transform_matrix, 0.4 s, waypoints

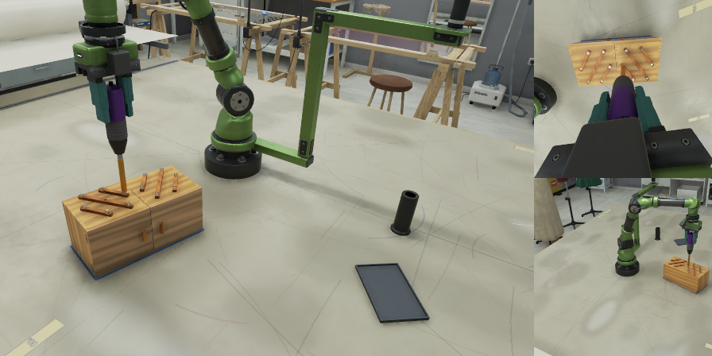R 416 22 1060, 1 2 -100, 99 -16 1, 37. Camera 879 607 1348, -75 -42 -51, -52 85 6
matrix: 0.156 0.988 0.011 0.416 0.987 -0.157 0.018 0.022 0.020 0.008 -1.000 1.060; gripper: 0.037

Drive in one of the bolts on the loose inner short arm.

matrix: -0.139 0.990 -0.002 0.415 0.990 0.139 0.020 0.022 0.021 0.000 -1.000 1.060; gripper: 0.027
